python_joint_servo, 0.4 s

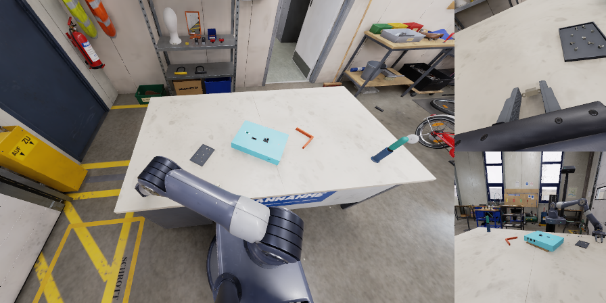R joints -61 85 53 -75 64 -48, 514 428 24, 82 -31 -48, -35 -94 0, 34. Torso joints 545. Base. Head -6 54. Camera 14 148 801, 59 -6 -81, -10 -99 0
arm.servo_j([-1.073, 1.485, 0.918, -1.311, 1.112, -0.837])
arm.gripper.move(0.034)
torso.move(0.545)
base.move(0.000, 0.000, 0.000)
head.move(-0.103, 0.941)

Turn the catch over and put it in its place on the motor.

arm.servo_j([-1.072, 1.492, 0.920, -1.321, 1.104, -0.830])
arm.gripper.move(0.029)
